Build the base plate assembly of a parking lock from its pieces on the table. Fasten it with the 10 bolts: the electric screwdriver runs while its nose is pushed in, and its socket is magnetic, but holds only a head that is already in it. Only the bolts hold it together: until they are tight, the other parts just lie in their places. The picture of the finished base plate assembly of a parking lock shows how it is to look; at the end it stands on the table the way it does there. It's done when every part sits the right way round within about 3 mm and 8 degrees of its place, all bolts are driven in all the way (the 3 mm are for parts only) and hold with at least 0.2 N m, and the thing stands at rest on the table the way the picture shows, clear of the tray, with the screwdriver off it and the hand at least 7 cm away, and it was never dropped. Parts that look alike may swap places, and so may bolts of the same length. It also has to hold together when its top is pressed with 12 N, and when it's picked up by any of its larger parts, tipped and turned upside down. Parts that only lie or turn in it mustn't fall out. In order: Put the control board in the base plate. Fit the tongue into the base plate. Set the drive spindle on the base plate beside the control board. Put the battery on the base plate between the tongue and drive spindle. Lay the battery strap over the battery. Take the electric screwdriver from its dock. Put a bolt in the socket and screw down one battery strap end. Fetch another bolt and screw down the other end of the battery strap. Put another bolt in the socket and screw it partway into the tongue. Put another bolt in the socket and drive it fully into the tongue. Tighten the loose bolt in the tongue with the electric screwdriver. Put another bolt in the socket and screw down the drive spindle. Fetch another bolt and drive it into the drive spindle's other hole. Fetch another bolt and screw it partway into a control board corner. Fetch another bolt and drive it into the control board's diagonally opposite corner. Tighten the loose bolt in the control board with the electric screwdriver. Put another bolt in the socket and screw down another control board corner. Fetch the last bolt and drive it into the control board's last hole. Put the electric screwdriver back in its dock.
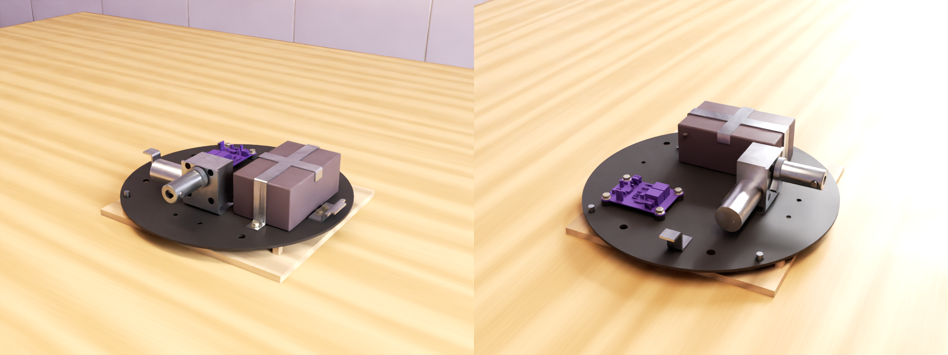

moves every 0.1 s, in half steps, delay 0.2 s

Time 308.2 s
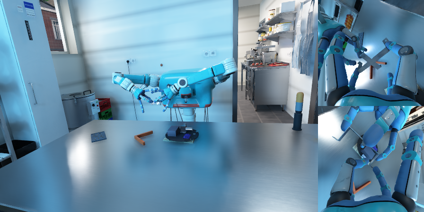C514 R478567551574556463469481407018t500484623i594500611m500516624r409500613e412531637 L493571556418555516534525591085t500550623i575500622m500452623r425500622e607522538

R479480510
R491488506
hold
hold
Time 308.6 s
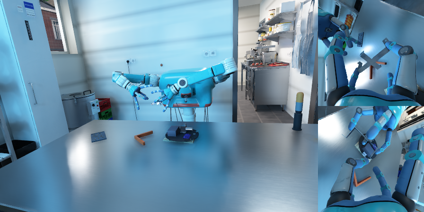C514 R473563554574556464469481407018t500484623i596500609m500516624r408500612e412530642 L493571555418555516534525591085t500550623i575500622m500452623r425500622e607522538

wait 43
R500496503501500499500 L501498499499500499500
R500498503510510496500 L507504490497498491500
R499500504523522495500 L513510479496496482500
R496500507533532493500 L520516461495496469500
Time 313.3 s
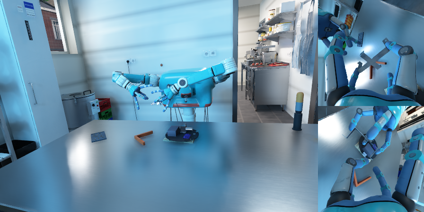C514 R473563554575556464467483407018t500484623i596500609m500516624r408500612e412530642 L493572555419556516534525591085t500550623i575500622m500452623r425500622e607522538

R494500508540538489500 L527524448495496458500
R496502510544542488500 L532532441496496450500
R496504510545544489500e507474504 L533532440495494449500
R496504510545544489500 L535532438493494448500
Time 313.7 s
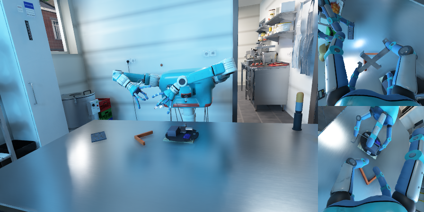C514 R472564555569561461445510417018t500484623i596500609m500516624r408500612e412526644 L499578545436576511537518591084t500550623i575500622m500452623r425500622e604522538

R494502508545542489500 L536532440492494446500
R494502508545544489500 L535534438492494446500
R497504508544544488500 L535536438492494449500
R497504508543546489500 L529536449495494458500
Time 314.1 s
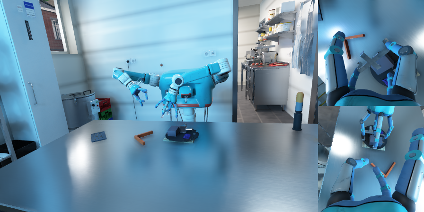C514 R471566557561570462424539448018t500484623i596500609m500516624r408500612e413521644 L507587531470595505539507592084t500550623i575500622m500452623r425500622e592523541

R496504510541546491500 L520538461496496467500
R496502510541548491500e509478497 L512534477496498482500
R497502508540550489500 L504528490
R497502508538550490500 L501514499499500499500
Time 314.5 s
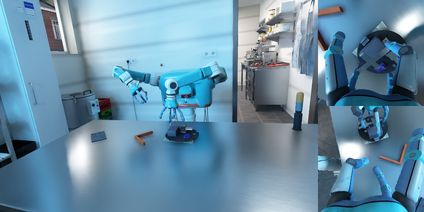C514 R470568558553578466417556498018t500484623i596500609m500516624r408500612e415518643 L513597520499600502536499593084t500550623i575500622m500452623r425500622e581529545

R496504510537550492500
R494506508535552490500 L500496503
R496504507534554492500
R496504507534554492500
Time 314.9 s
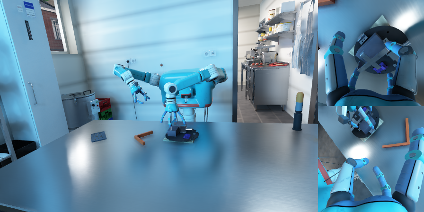C514 R469569560548582469427556539018t500484623i596500609m500516624r408500612e416515642 L513599520500600501536499593084t500550623i575500622m500452623r425500622e581530545

R494504508533554493500e510480496
R494502508531554495500
R497502508530556496500
R497504508530556496500
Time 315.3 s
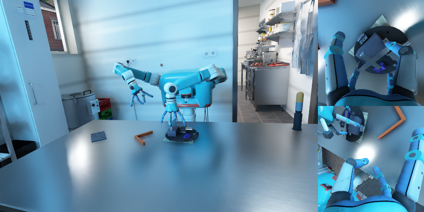C514 R467571560540587473455545577018t500484623i596500609m500516624r408500612e418511641 L514599520500600501536499593084t500550623i575500622m500452623r425500622e581530545

R496506510527556496500
R496504510525558497500
R496504510525558497500e513478490
R497504508525560497500
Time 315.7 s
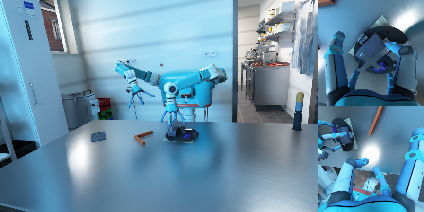C514 R466572562532592477494526596018t500484623i596500609m500516624r408500612e420508640 L514599520500600501536499593084t500550623i575500622m500452623r425500622e581530545

R499504507523560497500
R497506508521560499500
R494504508520560500500
R494504508517560500500e517478492
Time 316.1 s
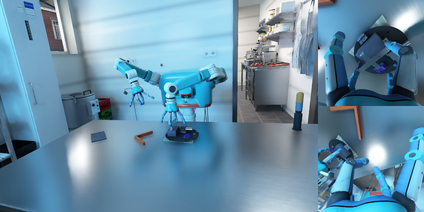C514 R464574564523596482543507590018t500484623i596500609m500516624r408500612e423503637 L514599520500600501536499593084t500550623i575500622m500452623r425500622e581530545

R494504508517560500500
R496504510516562502500e506494492
R496504510514562503500
R496504510514562503500
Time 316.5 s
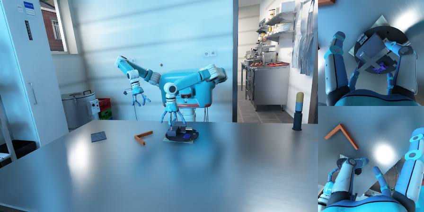C514 R462576565515598486579497561018t500484623i596500609m500516624r408500612e425500636 L514599520500600501536499593084t500550623i575500622m500452623r425500622e581530545

R497504508513562504500e509498486
R496504507513562504500
R496504507514562503500
R499502507513562504500e512494480
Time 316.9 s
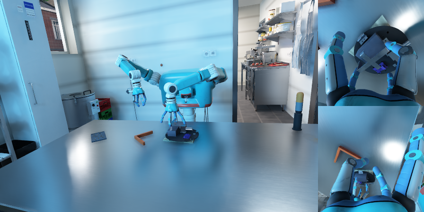C514 R461578567507599490597496524018t500484623i596500609m500516624r408500612e427499633 L514599520500600501536499593084t500550623i575500622m500452623r425500622e581530545

R500504508513558504500e504502482
R496504507510548504500
R496502504508534503500
R500498503504518501500
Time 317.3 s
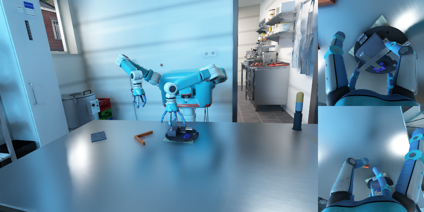C514 R460579569501600498598498479018t500484623i596500609m500516624r408500612e429498629 L514599520500600501536499593084t500550623i575500622m500452623r425500622e581530545

hold
hold
hold
hold
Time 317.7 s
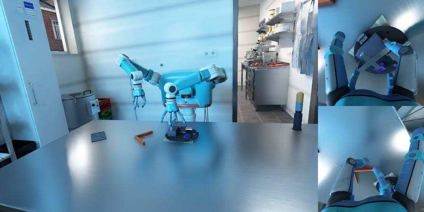C514 R459579569500600501595500468018t500484623i596500609m500516624r408500612e430498629 L514599520500600501536499593084t500550623i575500622m500452623r425500622e581530545

hold
hold
hold
hold
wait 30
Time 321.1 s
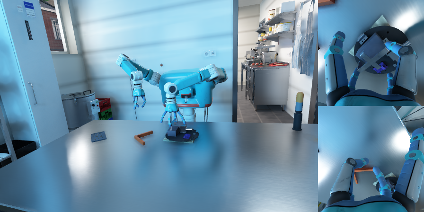C514 R459579569500600501595500468018t500484623i596500609m500516624r408500612e430498629 L514599520500600501536499593084t500550623i575500622m500452623r425500622e581530545

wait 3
L500500500501500499500
hold
L500502503
L500502503
L500504503
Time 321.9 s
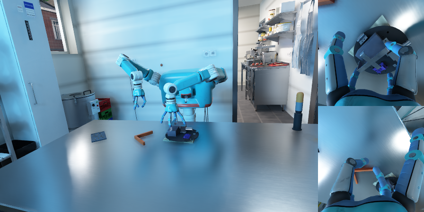C514 R459579569500600501595500468018t500484623i596500609m500516624r408500612e430498629 L514600519500600502536498593084t500550623i575500622m500452623r425500622e580531545

L501504501
L501504501
L501504501
hold
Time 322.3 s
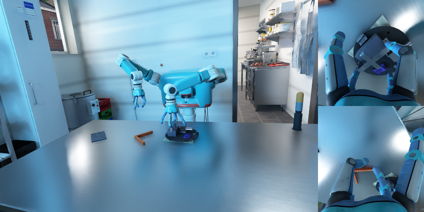C514 R459579569500600501595500468018t500484623i596500609m500516624r408500612e430498629 L514601519500600502536498593084t500550623i575500622m500452623r425500622e580532545

hold
hold
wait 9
L501498501
L500506500
